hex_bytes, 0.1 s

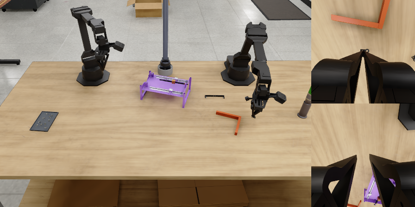R -275 714 1186, -2 100 -4, 4 4 100, 24. L 479 866 987, 0 100 0, 29 0 96, 3. Camera 956, -1 63 78, 100 1 0

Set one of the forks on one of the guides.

800800800800800800A1D9267B07CA800800800FFF
